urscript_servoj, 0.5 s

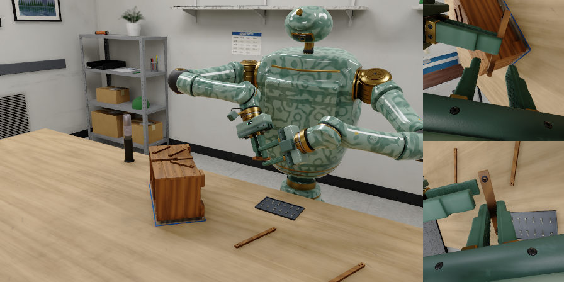R joints 97 34 -93 124 -137 70 84, 445 -3 226, 34 47 -81, 0 -86 -50, 10. L joints 68 41 -64 106 121 -59 -134, 475 21 239, 1 -86 -50, 30 48 -82, 36. Torso joints 301. Base. Camera 1435 420 626, -81 -50 -32, -53 85 2
servoj([1.6956, 0.5858, -1.6297, 2.1725, -2.3842, 1.2271, 1.4632]) # right
rq_move(231) # right
servoj([1.1914, 0.7169, -1.1207, 1.8505, 2.1103, -1.0362, -2.3368]) # left
rq_move(173) # left
set_torso([0.301])
set_base([0.000, 0.000, 0.0000])

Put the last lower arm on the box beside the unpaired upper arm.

servoj([1.7521, 0.6666, -1.6071, 2.1873, -2.2677, 1.2688, 1.4651]) # right
rq_move(255) # right
servoj([1.3335, 0.7333, -1.2897, 1.8543, 2.0004, -1.0392, -1.7095]) # left
rq_move(147) # left
